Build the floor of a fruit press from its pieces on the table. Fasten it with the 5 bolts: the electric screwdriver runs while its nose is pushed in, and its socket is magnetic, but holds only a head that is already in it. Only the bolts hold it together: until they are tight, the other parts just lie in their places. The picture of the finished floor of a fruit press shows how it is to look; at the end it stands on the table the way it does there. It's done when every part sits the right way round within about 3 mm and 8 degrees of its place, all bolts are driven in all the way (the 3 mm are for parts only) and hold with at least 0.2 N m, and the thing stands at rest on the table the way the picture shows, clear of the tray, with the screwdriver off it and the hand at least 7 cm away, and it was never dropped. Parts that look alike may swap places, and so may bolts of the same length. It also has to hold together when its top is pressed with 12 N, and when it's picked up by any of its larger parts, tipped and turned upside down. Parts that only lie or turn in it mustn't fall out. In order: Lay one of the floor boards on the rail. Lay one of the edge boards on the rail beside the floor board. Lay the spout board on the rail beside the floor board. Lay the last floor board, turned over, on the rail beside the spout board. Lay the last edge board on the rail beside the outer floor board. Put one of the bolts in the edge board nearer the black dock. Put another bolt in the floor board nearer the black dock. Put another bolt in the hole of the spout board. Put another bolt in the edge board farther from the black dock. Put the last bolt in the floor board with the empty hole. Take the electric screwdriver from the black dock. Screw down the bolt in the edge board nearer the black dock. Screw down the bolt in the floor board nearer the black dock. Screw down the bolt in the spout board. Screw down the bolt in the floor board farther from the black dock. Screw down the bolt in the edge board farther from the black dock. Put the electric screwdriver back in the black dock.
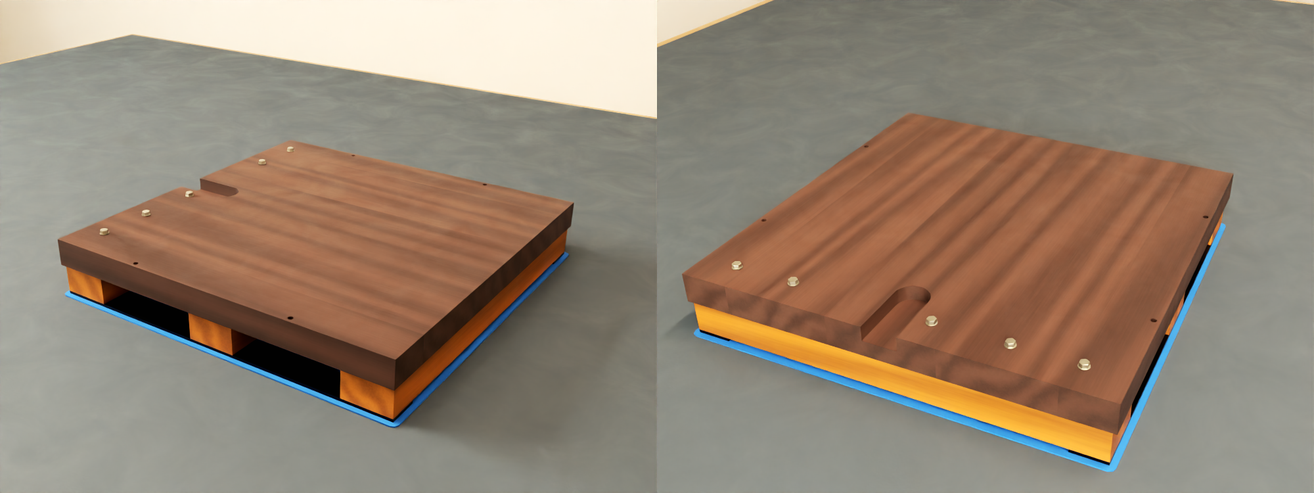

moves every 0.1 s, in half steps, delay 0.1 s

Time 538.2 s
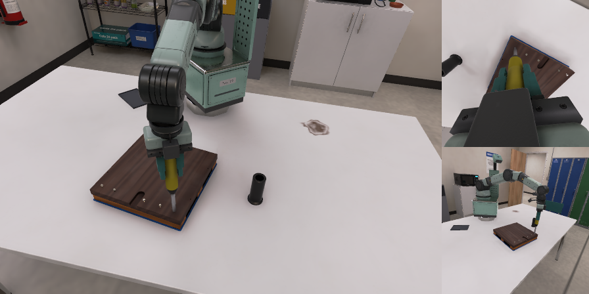C540 R478622366500600500405500469030e486545445

R499510498
hold
hold
R500510500
hold
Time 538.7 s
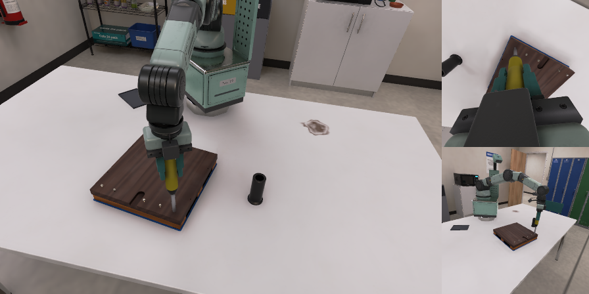C540 R478622366500600500405500469030e486545445

R500510500
hold
hold
R500510500
hold
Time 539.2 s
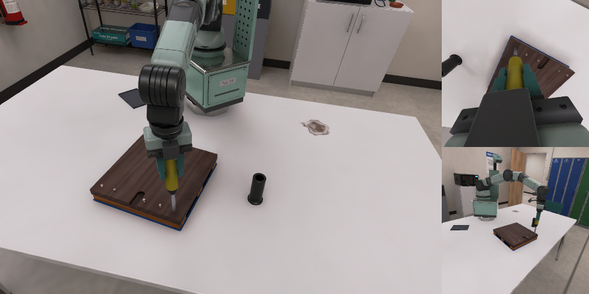C540 R478623366500600500405500469030e486545445

hold
R500510500
hold
R500512500
hold
